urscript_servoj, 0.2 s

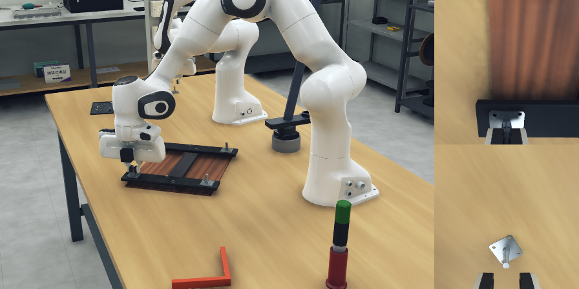R joints -74 16 -2 151 3 14 -132, 155 -774 56, 0 0 -100, -81 59 0, 26. L joints 59 37 -27 117 32 33 -117, 560 60 52, -1 -2 -100, -81 59 0, 7. Camera 908 1616 789, -34 -86 -39, -93 38 -1
servoj([-1.2922, 0.2740, -0.0404, 2.6274, 0.0465, 0.2412, -2.3121]) # right
rq_move(172) # right
servoj([1.0290, 0.6389, -0.4741, 2.0491, 0.5614, 0.5815, -2.0428]) # left
rq_move(233) # left

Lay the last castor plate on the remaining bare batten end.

servoj([-1.2982, 0.2737, -0.0346, 2.6276, 0.0532, 0.2413, -2.3192]) # right
servoj([1.0277, 0.6410, -0.4724, 2.0485, 0.5624, 0.5799, -2.0435]) # left
rq_move(255) # left
